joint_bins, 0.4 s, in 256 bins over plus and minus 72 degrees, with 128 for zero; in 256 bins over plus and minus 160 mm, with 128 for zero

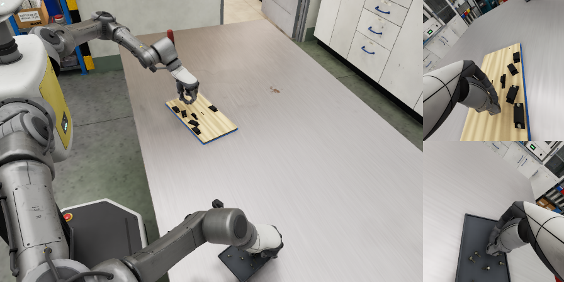R joints 24 88 -48 115 46 -40 59, 578 -486 6, 0 4 -100, 100 -5 0, 0, tips 19 47 122, 20 55 124, 7 47 72, -11 45 64. L joints 46 69 -58 130 59 -52 28, 552 195 42, -2 -2 -100, -70 72 0, 0, tips 19 -46 122, 20 -56 123, 7 -47 71, -11 -44 63. Torso joints 600. Base. Camera 327 -848 794, 22 70 -67, 95 -30 0

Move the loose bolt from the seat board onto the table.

128 128 128 128 128 128 128 0 128 128 128 128 128 128 127 128 129 128 127 129 128 128 128 128 128 128 128 0 128 128 128 128 128 128 128 127 127 128 127 128 128 128 128 128
